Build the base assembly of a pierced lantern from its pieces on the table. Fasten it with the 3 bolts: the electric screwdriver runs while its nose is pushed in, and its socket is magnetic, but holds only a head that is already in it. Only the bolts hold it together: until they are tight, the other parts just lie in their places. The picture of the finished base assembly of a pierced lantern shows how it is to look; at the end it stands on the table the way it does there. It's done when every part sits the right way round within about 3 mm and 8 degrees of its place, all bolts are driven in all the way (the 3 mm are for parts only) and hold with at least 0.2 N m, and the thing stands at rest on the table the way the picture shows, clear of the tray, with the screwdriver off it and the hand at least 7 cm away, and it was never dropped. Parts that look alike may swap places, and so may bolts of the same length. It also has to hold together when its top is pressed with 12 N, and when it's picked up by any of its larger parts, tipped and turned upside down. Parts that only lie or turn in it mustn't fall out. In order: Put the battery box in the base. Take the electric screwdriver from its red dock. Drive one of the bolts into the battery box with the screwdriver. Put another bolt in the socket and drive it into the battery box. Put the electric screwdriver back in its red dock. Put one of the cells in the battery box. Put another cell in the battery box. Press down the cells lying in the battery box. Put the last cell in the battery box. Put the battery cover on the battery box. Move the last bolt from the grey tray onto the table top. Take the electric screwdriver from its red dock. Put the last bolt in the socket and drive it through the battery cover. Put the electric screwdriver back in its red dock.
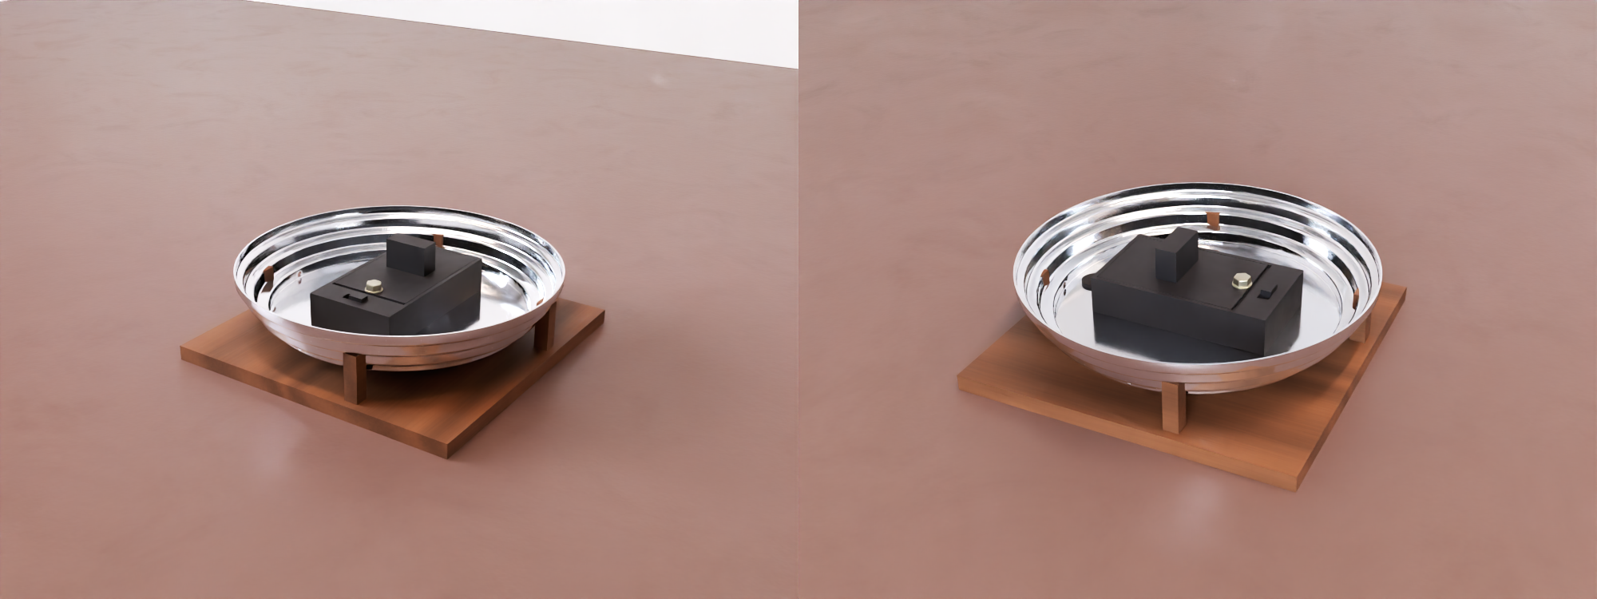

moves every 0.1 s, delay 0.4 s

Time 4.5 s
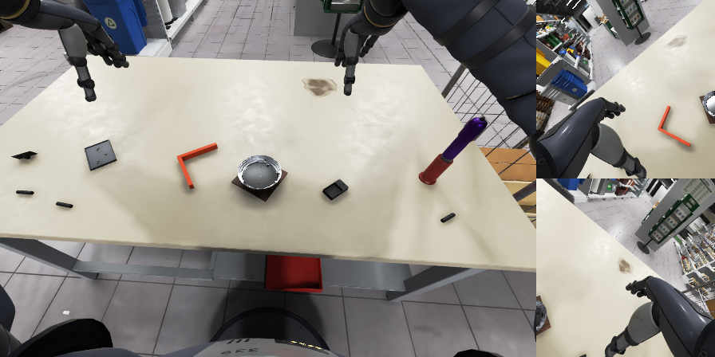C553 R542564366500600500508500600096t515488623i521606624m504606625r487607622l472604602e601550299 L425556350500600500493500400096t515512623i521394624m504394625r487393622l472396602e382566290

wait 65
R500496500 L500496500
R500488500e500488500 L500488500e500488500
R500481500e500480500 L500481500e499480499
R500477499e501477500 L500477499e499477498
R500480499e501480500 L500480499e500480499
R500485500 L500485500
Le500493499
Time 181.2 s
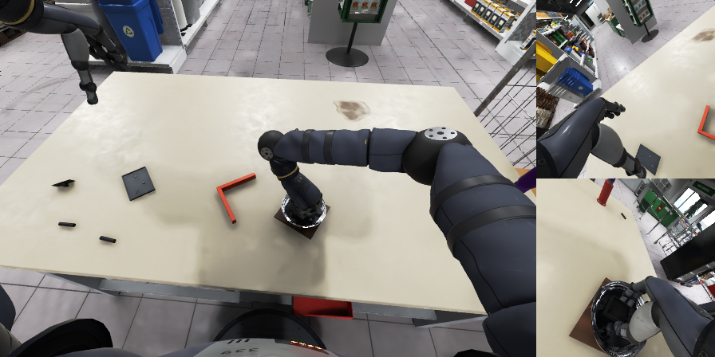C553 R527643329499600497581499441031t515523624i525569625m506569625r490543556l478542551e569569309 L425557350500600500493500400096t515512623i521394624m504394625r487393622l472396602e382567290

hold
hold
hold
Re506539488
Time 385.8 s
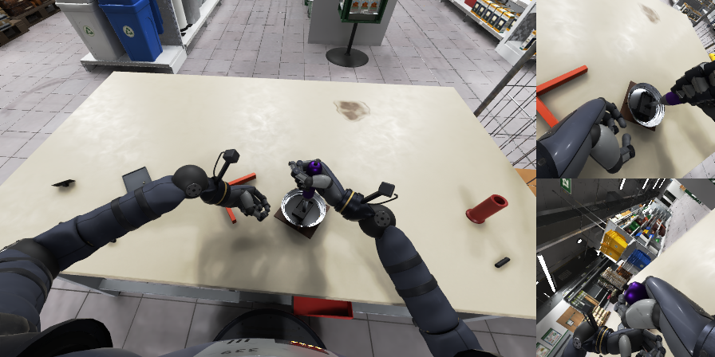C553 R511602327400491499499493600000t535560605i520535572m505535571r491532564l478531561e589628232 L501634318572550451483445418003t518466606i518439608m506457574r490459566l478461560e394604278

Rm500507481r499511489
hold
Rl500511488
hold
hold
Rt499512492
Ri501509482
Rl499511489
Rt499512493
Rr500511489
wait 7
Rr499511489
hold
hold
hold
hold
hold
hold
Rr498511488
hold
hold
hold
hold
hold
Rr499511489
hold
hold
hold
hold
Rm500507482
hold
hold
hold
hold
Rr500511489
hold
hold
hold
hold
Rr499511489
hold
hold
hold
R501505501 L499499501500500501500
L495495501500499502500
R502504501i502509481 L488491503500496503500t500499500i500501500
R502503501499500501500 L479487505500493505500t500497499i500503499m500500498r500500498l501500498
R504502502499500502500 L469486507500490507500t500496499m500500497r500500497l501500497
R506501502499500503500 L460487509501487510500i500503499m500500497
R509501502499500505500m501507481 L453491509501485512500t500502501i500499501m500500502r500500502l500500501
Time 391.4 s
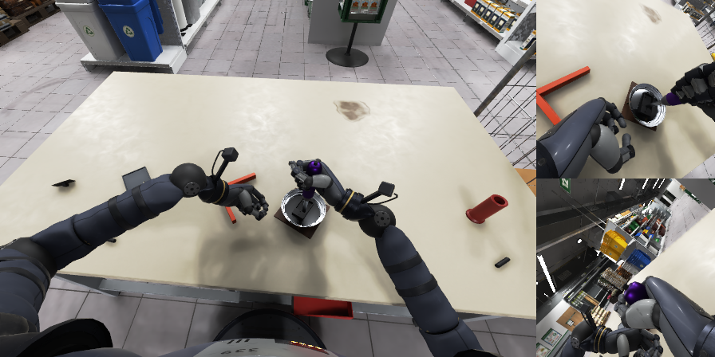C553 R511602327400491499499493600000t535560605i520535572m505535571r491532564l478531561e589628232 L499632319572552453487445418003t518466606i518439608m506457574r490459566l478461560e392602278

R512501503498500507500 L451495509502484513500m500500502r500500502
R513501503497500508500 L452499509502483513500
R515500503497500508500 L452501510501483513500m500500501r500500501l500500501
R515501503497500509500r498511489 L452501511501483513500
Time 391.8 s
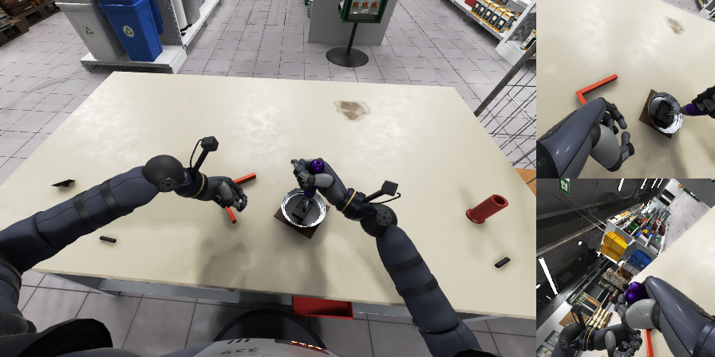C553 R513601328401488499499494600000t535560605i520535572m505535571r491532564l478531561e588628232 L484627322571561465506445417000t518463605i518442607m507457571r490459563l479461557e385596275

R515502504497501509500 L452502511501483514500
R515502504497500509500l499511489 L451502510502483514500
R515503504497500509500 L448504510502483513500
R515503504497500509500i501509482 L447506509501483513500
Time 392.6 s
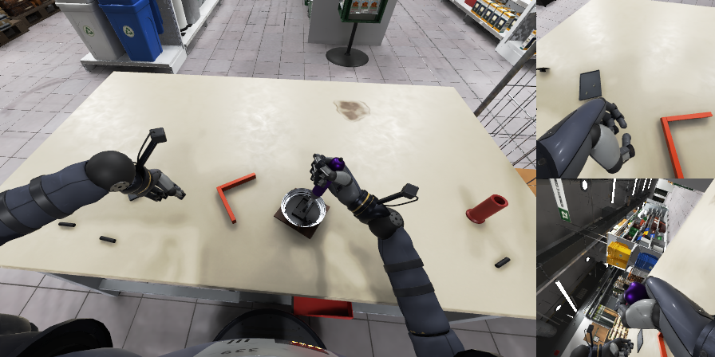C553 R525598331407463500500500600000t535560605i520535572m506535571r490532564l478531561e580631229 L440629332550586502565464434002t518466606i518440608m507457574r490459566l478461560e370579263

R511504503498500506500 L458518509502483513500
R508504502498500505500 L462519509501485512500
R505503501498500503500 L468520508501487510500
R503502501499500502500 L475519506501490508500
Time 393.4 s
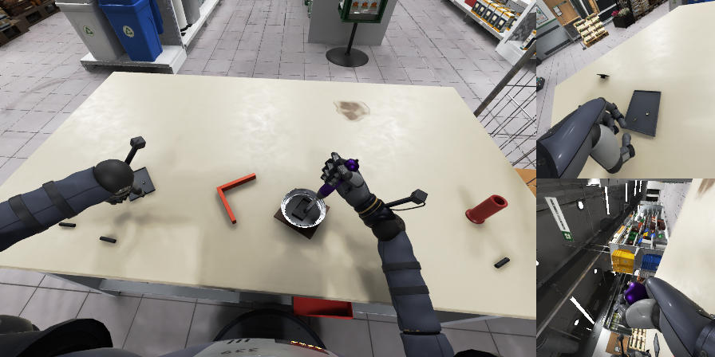C553 R534599333417445503500506600000t535560605i520535572m505535571r491532564l478531561e574633228 L400644341509597521596497473002t518466606i518440608m507457574r490459566l478461560e371581262

R502491500e507500501 L501500500
R501486501500500500500
R499480503500500501500
R496475507500499503500
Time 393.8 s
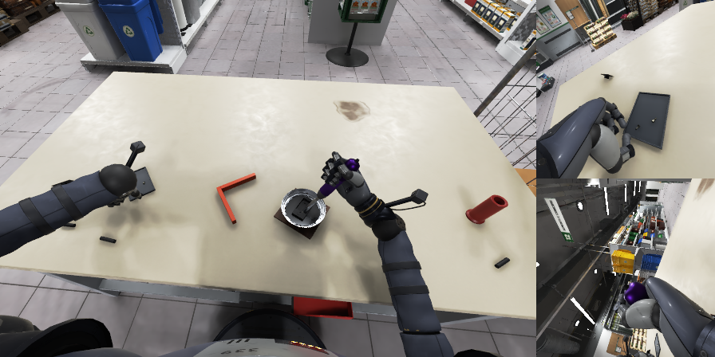C553 R535599333417445503500506600000t535560605i520535572m505535571r491532564l478531561e575632228 L397646342506597522597499476002t518466606i518440608m507457574r490459566l478461560e371582262

R491469513500498504500i502509482
R486467519499497506500
R481468526499497507500
R478473530499497507500r499511489e488497538
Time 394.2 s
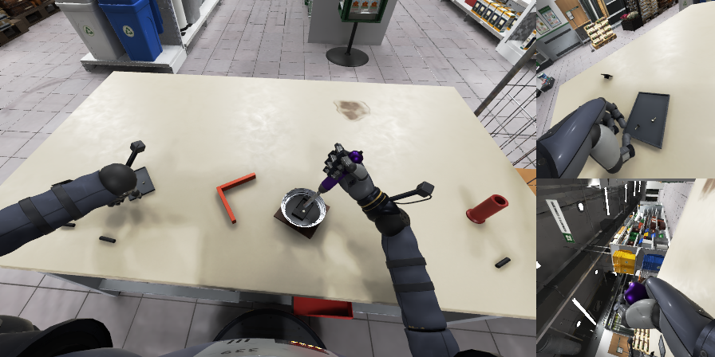C553 R534590335418443502499506600000t535560605i520535572m505535571r491532564l478531561e577632231 L397646342506597522597500476002t518466606i518440608m507457574r490459566l478461560e371582262

R480480529499497506500
R484487524499498505500
R489493516499499503500
R494497509500500502500
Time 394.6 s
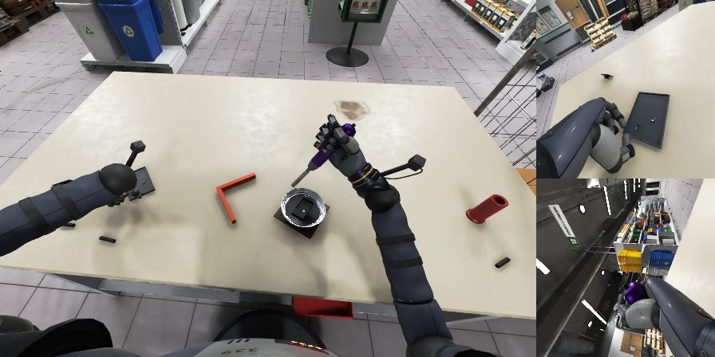C553 R528578344423436499494506600000t535560605i520535572m505535571r491532564l478531561e576631241 L397646342506597522597500476002t518466606i518440608m507457574r490459566l478461560e371582262

hold
hold
R500499500
hold
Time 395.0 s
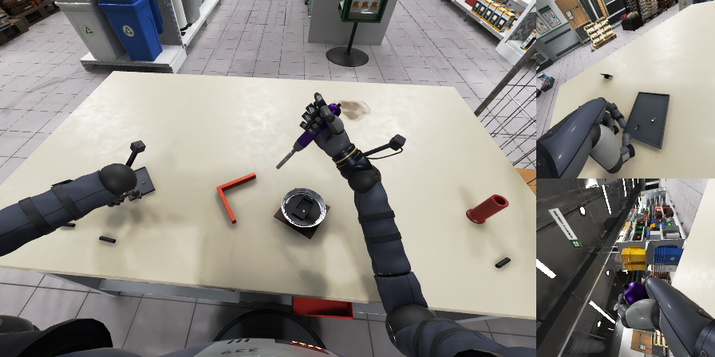C553 R522573353428430497490506599000t535560605i520535572m505535571r491532564l478531561e568630255 L397646342506597522597500476002t518466606i518440608m507457574r490459566l478461560e371582262

Rl499511488
hold
hold
hold
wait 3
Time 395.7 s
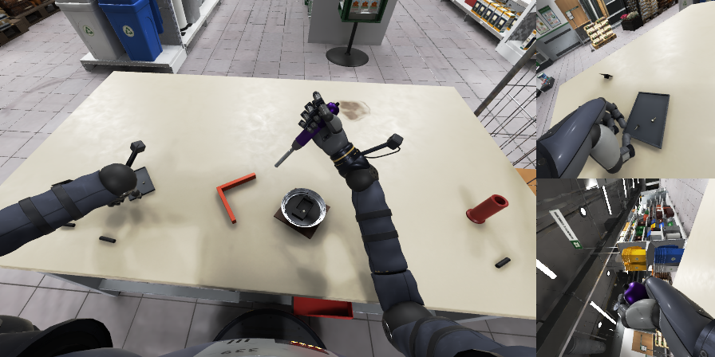C553 R522573354428430498491506599000t535561605i519535572m505535571r491532564l478531561e568630255 L397646342506597522597500476002t518466606i518440608m507457574r490459566l478461560e371582262

hold
hold
hold
hold
hold
hold
hold
hold
Ri501509482l500511489
hold
hold
hold
hold
hold
Rl499511489
Rr498511489
hold
hold
Rr499511489
hold
hold
hold
Ri502509482
hold
hold
Rr500511489
hold
hold
hold
hold
hold
hold
Rr499511489
hold
Rm501507482
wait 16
Rm500507482
hold
hold
hold
hold
hold
hold
hold
Ri501509482
hold
hold
hold
Rl499512490
hold
hold
hold
hold
hold
hold
Rl499511489
hold
hold
Ri502509482
hold
Rt500511493
hold
Rl499511488
hold
hold
hold
hold
hold
Rl500511489
hold
Rt499511493
hold
hold
hold
Rl499511489
Rt498511494
hold
hold
Rr498511489
hold
hold
Rr499511489
hold
hold
hold
Rt499511493i501509482
Rm501507482
hold
Rr500511489
hold
Rt500511494
hold
hold
hold
Rt499512493
Rr499511489
hold
hold
hold
Rt499512492
Ri502509482
hold
hold
Rm500507482
hold
hold
hold
hold
hold
Rt499511494
hold
hold
hold
hold
hold
hold
hold
hold
L500500501500501500500
L500501503499504500500
L499503506499507499500
Rt498512493 L498505508500508498500
L498507509500508499500
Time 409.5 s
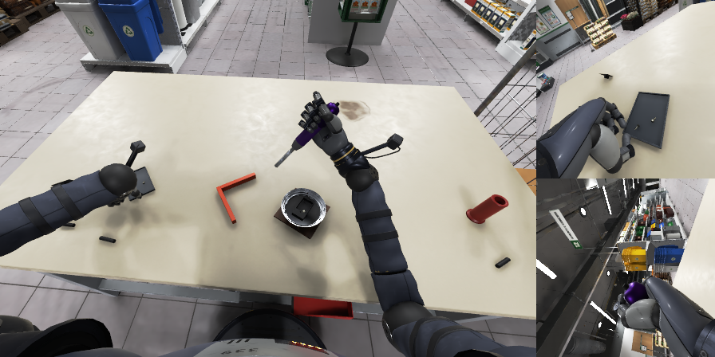C553 R522573354428430498491506599000t535560605i520535572m505535571r491532564l478531561e568630255 L397646342506597522597499476002t518466606i518440608m507457574r490459566l478461560e371582262

L498508508500508499500
L499507505500506499500
Rt499512492i501509482 L500505502
L500503500500501500500
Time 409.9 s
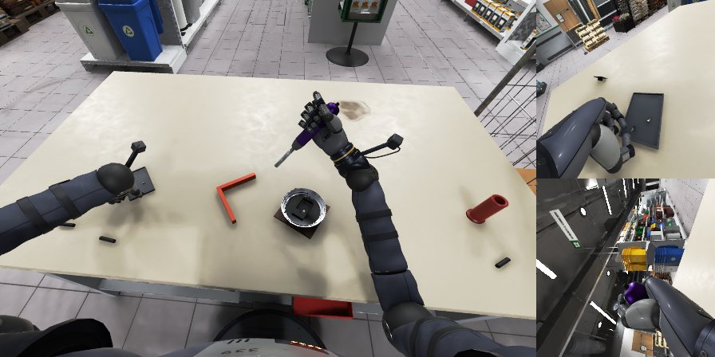C553 R522573354428430498491506599000t535560605i520535572m505535571r491532564l478531561e568630255 L397648345509597520595498467002t518466606i518440608m507457574r490459566l478461560e371582262

hold
L500500499
hold
hold
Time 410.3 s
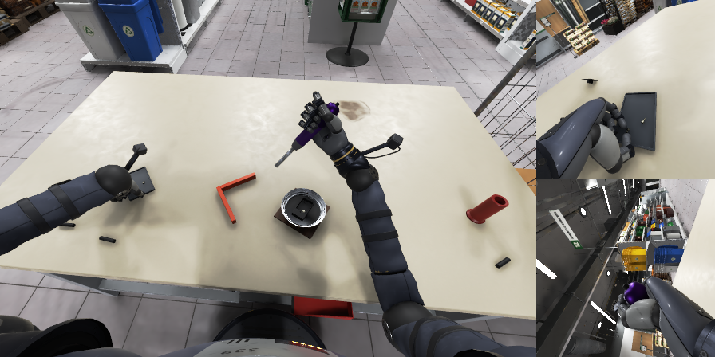C553 R522573354428430498491506599000t535561605i520535572m505535571r491532564l478531561e568630255 L397651347512597519591497460002t518466606i518440608m507457574r490459566l478461560e371582262

hold
L500500500t499500501
hold
Rt499511494 L500501500
L500503500
L500504499
hold
L500503499t499501501
Lt499502501
hold
Rt500512493
Ri502509482 Lt499502502
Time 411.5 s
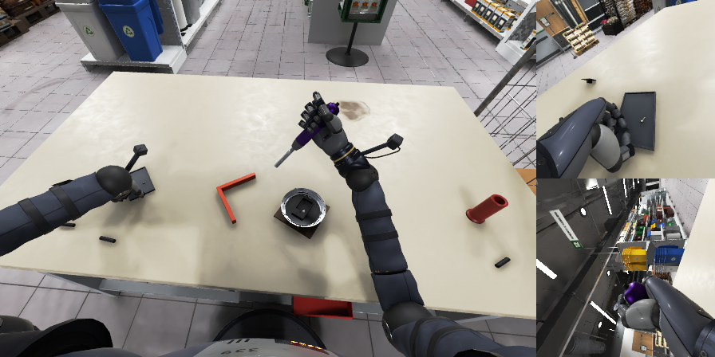C553 R522573354428430498491506599000t535560605i520535572m505535571r491532564l478531561e568630255 L397651347512597519591497459001t518465606i518440608m507457574r490459566l478461560e371582262

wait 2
Rt499512492 Lt499503502e502507497
hold
Lt499500501i500502500
L500504500t499499500i500502499l500500499
Lt500498499i500503498m500500497r500500497l501500497
Rm501507482 L500504500t500497499i500503498
L500504500i500502499m500500497r500500497
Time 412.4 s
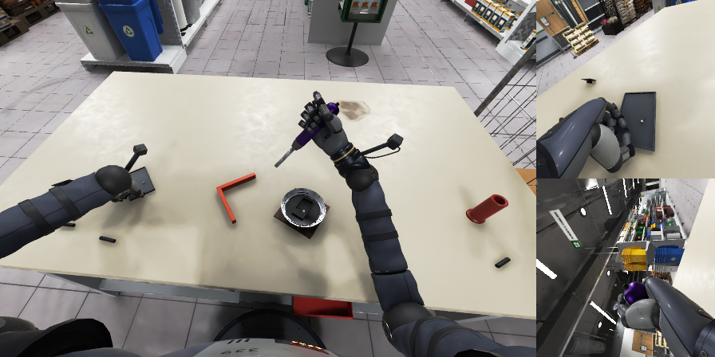C553 R522573354428430498491506599000t535561604i520535572m505535571r491532564l478531561e568630255 L397651347512597519591497459002t518465606i518440608m507457574r490459566l478461560e372584261

Lm500500497r500500497l500500498
Li500501500m500500497l500500498
Lt500499500m500500497r500500497l500499498
Li500501500m500500497r500499497l501499498
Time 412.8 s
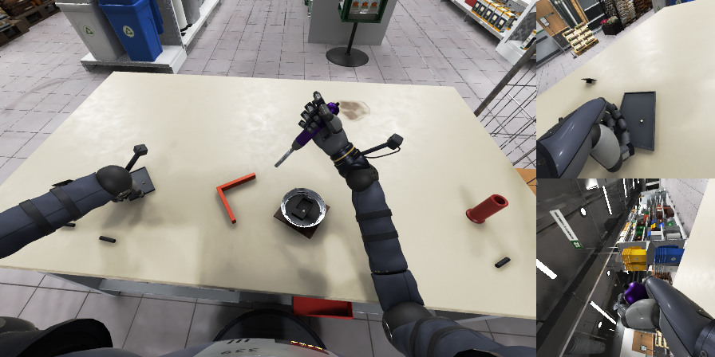C553 R522573354428430498491506599000t535561604i520535572m505535571r491532564l478531561e568630255 L397651348512597519591497459000t518463605i519443606m507457571r490459564l479461557e372584262

Li500502500m500500497
Rt498511494 Lm500499498r500499498l500499498
Lt499499500m500499498r500499498
hold
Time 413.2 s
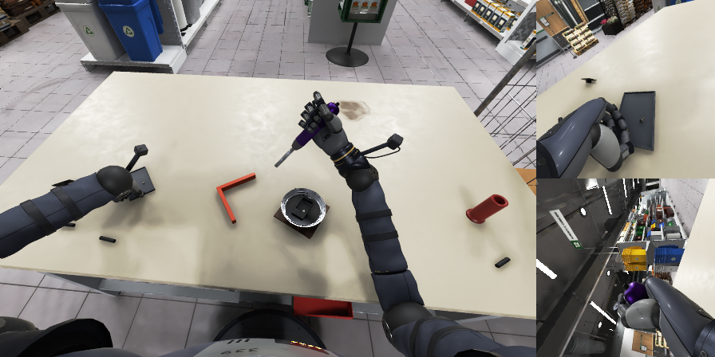C553 R522573354428430498491506599000t535561604i520535572m506535571r491532564l478531561e568630255 L397651348512597519591497459000t518461604i519445606m507457568r490460560l479460555e372584262

hold
Rm500507482 Li500501500
Lt500499500
Rr498511490
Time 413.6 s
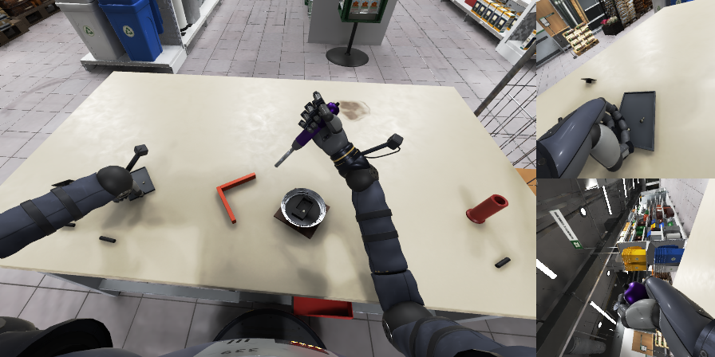C553 R522573354428430498491506599000t535560605i520535572m506535571r491532564l478531561e568630255 L397652348512597519591497459000t518461604i519446606m507456565r490458558l479459552e372584262

hold
Rt499512493 Lt500498500
L500502499
hold
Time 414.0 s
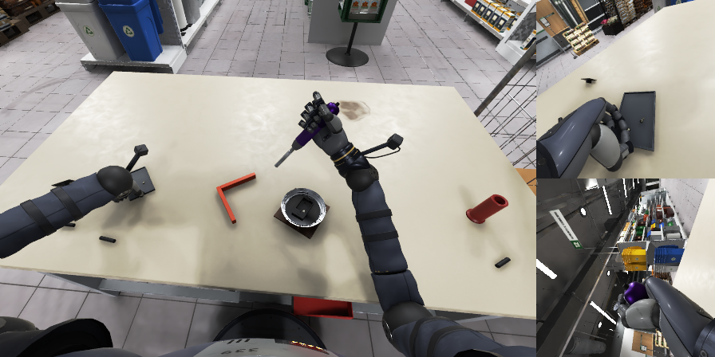C553 R522573354428430498491506599000t535560605i520535572m505535571r491532564l478531561e568630255 L397652348512597519591497459000t518461604i519446606m507456564r490458557l478459552e372584262

Rr499511489 L500501499
Li500502500
L500500499
Rr500511489 L500499499
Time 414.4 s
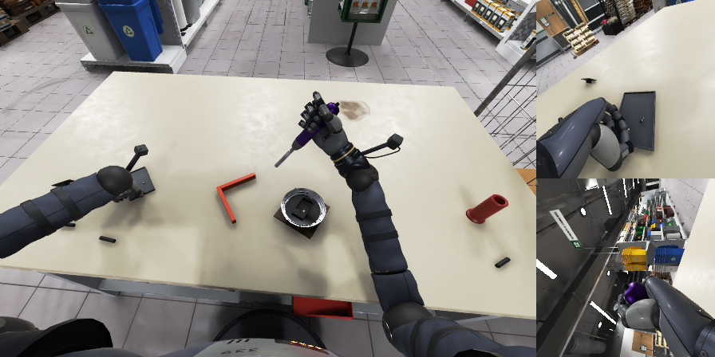C553 R522573354428430498491506599000t535560605i520535572m505535571r490532564l478531561e568630255 L397651348512597519591497459000t518460604i519446606m507456564r490458557l478459552e372584262

L500497499
L500494499t500497499
Ri501509482 L500493499
L500494500i501502499
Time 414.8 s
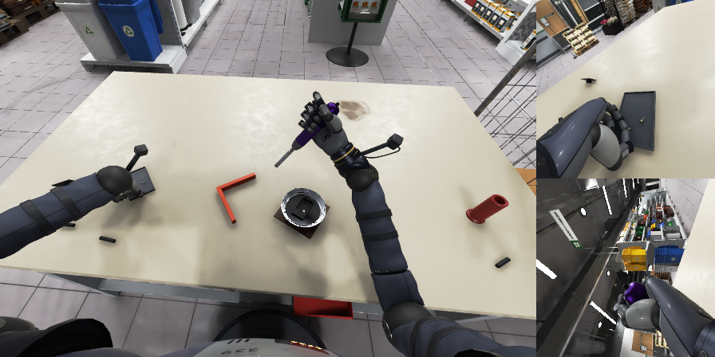C553 R522573354428430498491506599000t535560605i520535572m505535571r490532564l478531561e568630255 L397651347512597519591497459000t518460605i519446607m507456564r490458557l478459552e372584261

Rt500512492 L500496500
Li501503498
hold
Lt500498499
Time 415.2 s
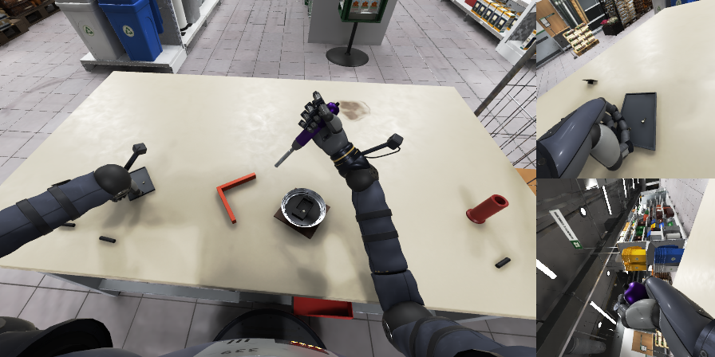C553 R522573354428430498491506599000t535560605i520535572m505535571r491532564l478531561e568630255 L397649347512597519591497459000t518460605i519446607m507456564r490458557l478459552e371583261

hold
Li500503499
hold
hold
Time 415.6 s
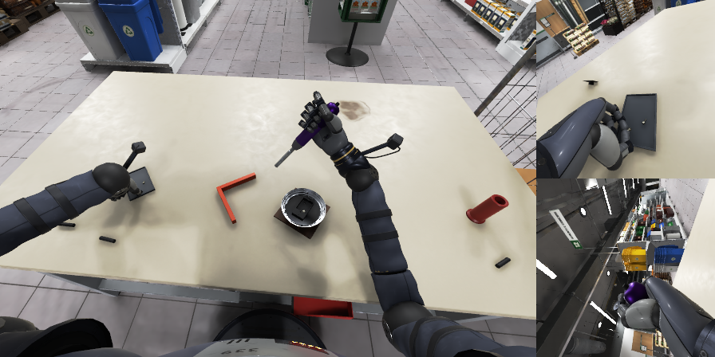C553 R522573354428430498491506599000t535561604i519535572m505535571r491532564l478531561e568630255 L397649347512597519591497459000t518460605i520446607m507456564r490458557l478459552e371583261

Lt500497499
Rt499511493
hold
hold
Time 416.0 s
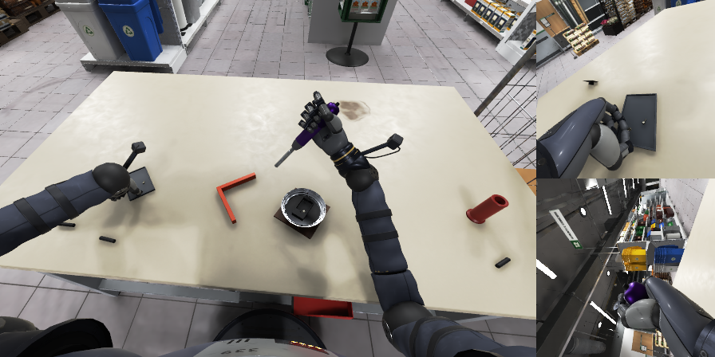C553 R522573354428430498491506599000t535561604i519535572m505535571r491532564l478531561e568630255 L397649347512597519591497459000t518460605i519446607m507456564r490458557l478459552e371583261

hold
Rr499511490
hold
Rt498511494
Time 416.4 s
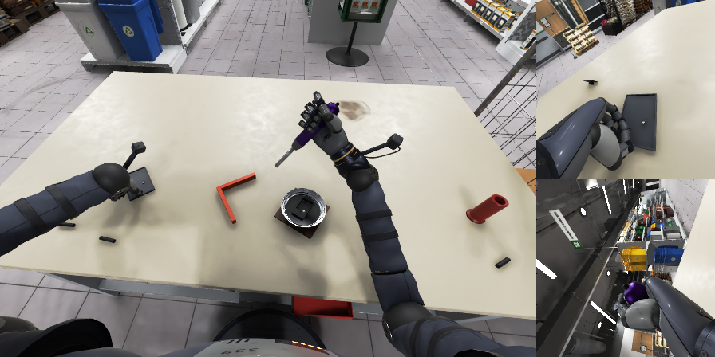C553 R522573354428430498491506599000t535561604i519535572m505535571r491532564l478531561e568630255 L397649347512597519591497459000t518460606i519446607m507456564r490458557l478459552e371583261

hold
Ri502509482
hold
hold
Rm501507482r499511489
hold
hold
hold
Rt499511493
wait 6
Rt500511494m500507482
Lt501497498
hold
hold
Rt499512493 Lt501497499
hold
hold
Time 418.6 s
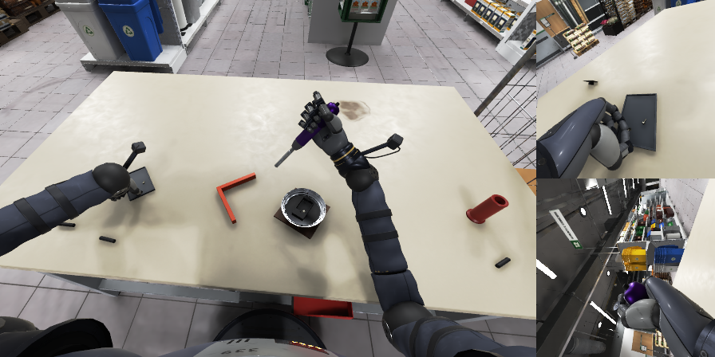C553 R522573354428430498491506599000t535560605i520535572m505535571r491532564l478531561e568630255 L397649347512597519591497459000t518460605i519446607m507456564r490458557l478459552e371583261

hold
hold
Rt499512492
hold
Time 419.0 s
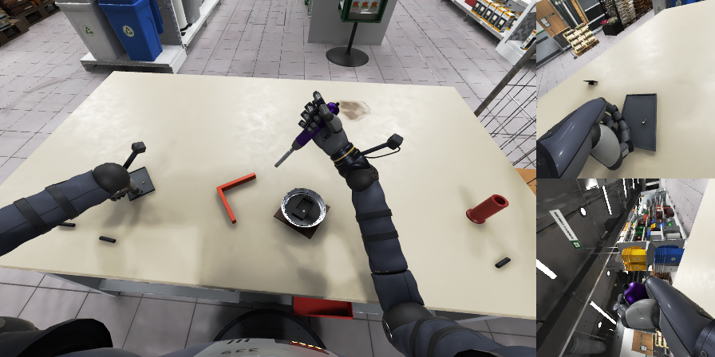C553 R522573354428430498491506599000t535560605i520535572m505535571r491532564l478531561e568630255 L397649347512597519591497459000t519460606i519446607m507456564r490458557l478459552e371583261

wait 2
L501498500
L504493499501501499500
L510488499502502497500
L517484499504505495500
L526480499505507493500
Rt498511494 L535479499507510490500
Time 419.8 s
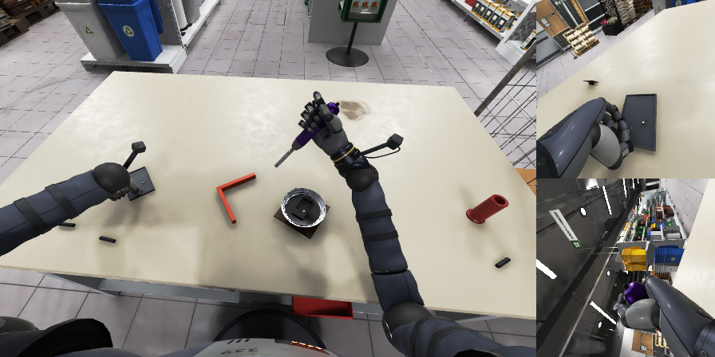C553 R522573354428430498491506599000t535561604i520535572m505535571r491532564l478531561e568630255 L398647347513597520591496459000t519460606i519446607m507456564r490458557l478459552e371582261

L541480499509512488500
L545484498509513487500
L547488497510513486500
L549492498510513486500
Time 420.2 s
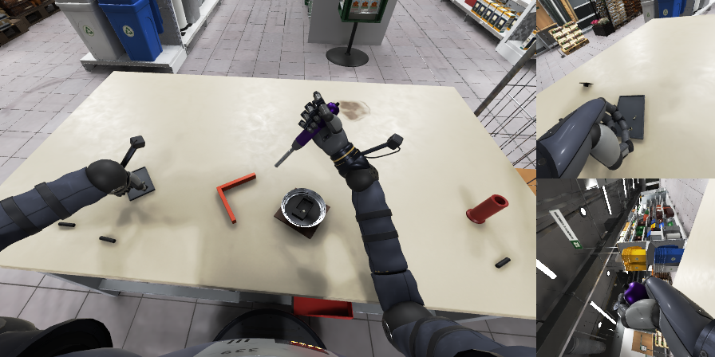C553 R522573354428430498491506599000t535561604i520535572m505535571r491532564l478531561e568630255 L409639347525594525586491449000t519460606i519446607m507456564r490458557l478459552e369579259

L550493499510514487500e503509500
Ri501510482 L550493498510514487500
L549493498510513486500
L549493498510513486500
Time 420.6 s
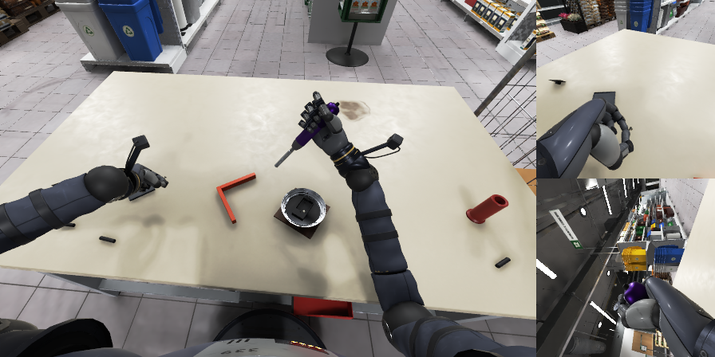C553 R522573354428430498491506599000t535560605i520535572m505535571r491532564l478531561e568630255 L430633346548582530571483432000t519460606i519446607m507456564r490458557l478459552e369580257

Rl500511489 L549493498510513486500
L548494498510513486500e513522504
Rt500512493 L548495497510513487500
L549495497510513487500
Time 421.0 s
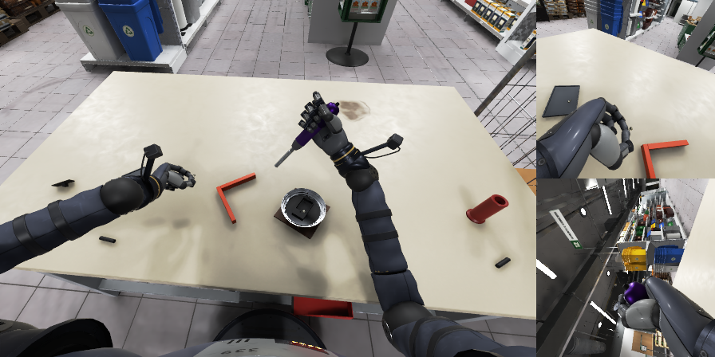C553 R522573354428430498491506599000t534560605i519535572m505535571r491532564l478531561e568630255 L453630345569566529552482417000t519460606i519446607m507456564r490458557l478459552e372587258

L551497497510513487500
Rm501507482 L550498499509513487500
L547498500508512488500
L541498502507509490500
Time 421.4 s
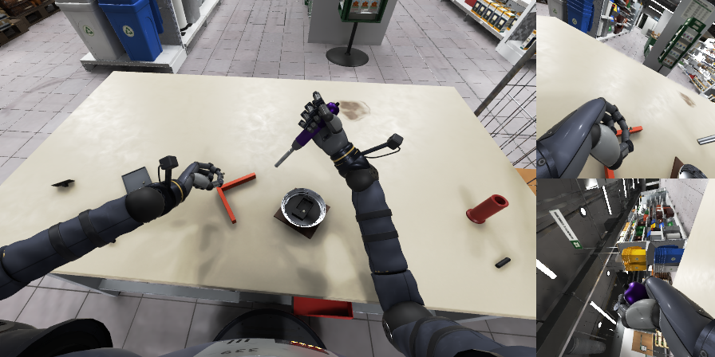C553 R522573354428430498491506599000t535560605i519535572m505535571r491532564l478531561e568630255 L475626344586546522531487406000t519459606i519446607m507456564r490458557l478459552e379598259

Rt499512492 L533499502506507493500
L523498502504505496500
L513498502502502497500
Ri502509482 L506499501
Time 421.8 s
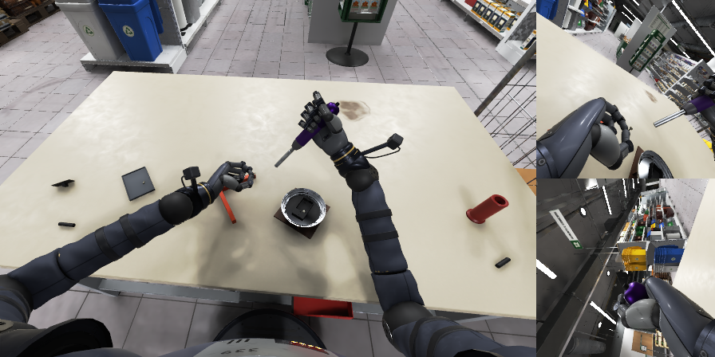C553 R522573354428430498491506599000t535560605i519535572m506535571r491532564l478531561e568630255 L494625343595530511514494401000t519459606i519446607m507456564r490458557l478459552e388607263

L501500500500500500500
Rl499511489
Rm500507482
hold
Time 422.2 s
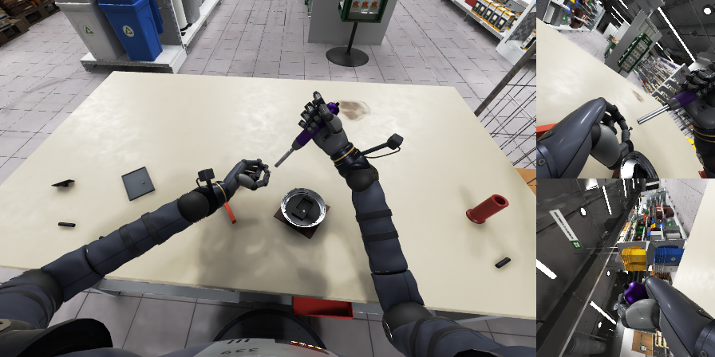C553 R522573354428430498491506599000t535561604i519535572m506535571r491532564l478531561e568630255 L503624344597523507508498400000t519459606i519446607m507456564r490458557l478459552e396613266

Lt500497498
hold
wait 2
Rt499511494 Lt500497499
hold
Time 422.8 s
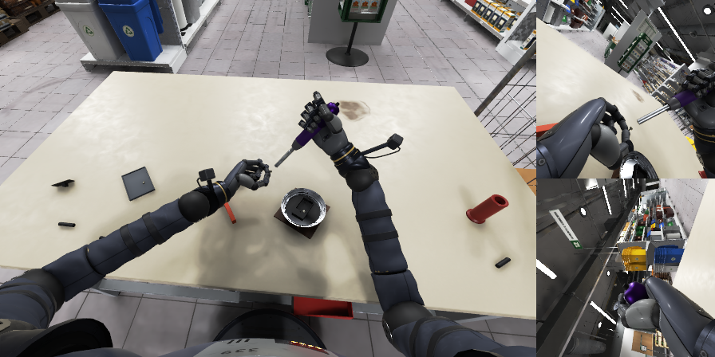C553 R522573354428430498491506599000t535561604i520535572m505535571r491532564l478531561e568630255 L503624344597523507508498400000t519459606i519446607m507456564r490458557l478459552e396612267

hold
Li500503498
hold
hold
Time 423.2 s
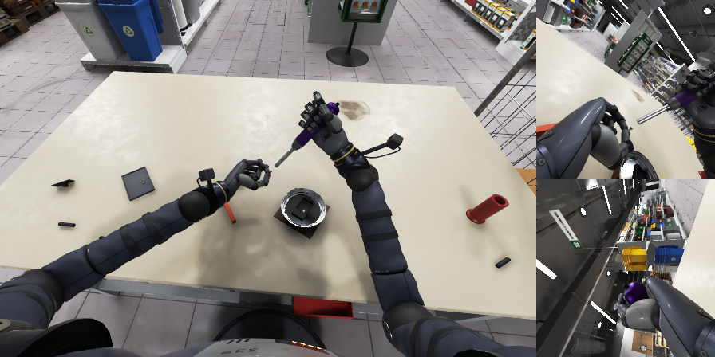C553 R522573354428430498491506599000t535561605i520535572m505535571r491532564l478531561e568630255 L503624344597523507508498400000t518459606i519446607m507456564r490458557l478459552e396612267

hold
hold
Rt498512493
hold
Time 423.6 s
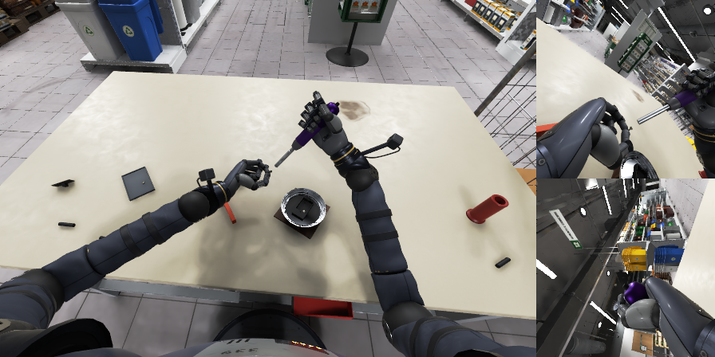C553 R522573354428430498491506599000t535560605i520535572m505535571r491532564l478531561e568630255 L503624344597523507508498400000t518459606i519446607m507456564r490458557l478459552e396612267

hold
hold
hold
Rt499512492
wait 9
Rt499511494
hold
hold
Rm501507482
hold
hold
hold
hold
Rr500511489
hold
hold
Rt499512493m500507482
Rr499511489
hold
L501499500500498502500
Rt499512492 L501498501500495504500t501497498
L502497502500491507500e512512493
L504497502501486511500
L505495502501483513500t500497498i501503499e529522491
L506495502500482513500t499498499
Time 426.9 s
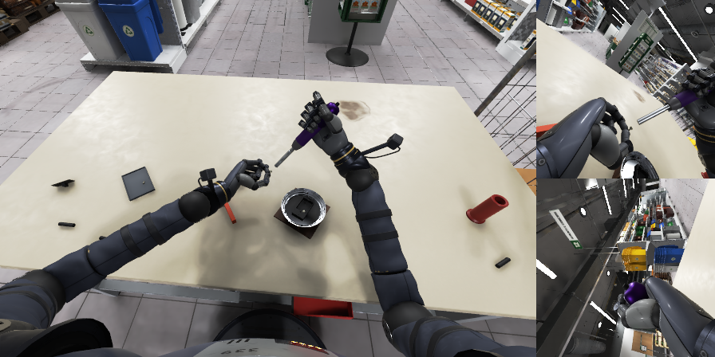C553 R522573354428430498491506599000t535560605i520535572m505535571r491532564l478531561e568630255 L503624344596525509510498401000t518459606i519446607m507456564r490458557l478459552e396613266

L505495502500485510500
Ri501510482 L504496501501490507500
L500500499500501499500
hold
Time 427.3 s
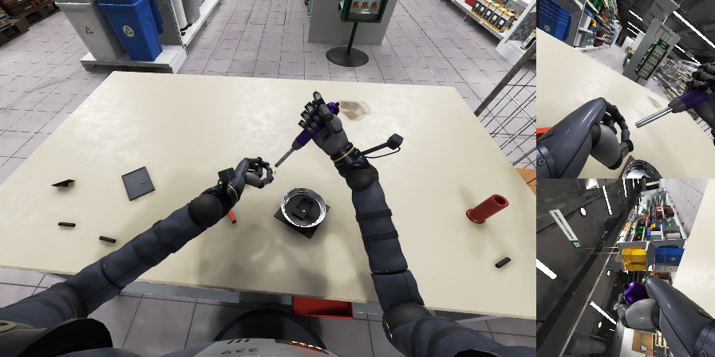C553 R522573354428430498491506599000t535561604i520535572m505535571r491532564l478531561e568630255 L505623346585542532534503406000t518459605i519447607m507456564r490458557l478459552e408622262

hold
Rt500511493 L500500500
hold
hold
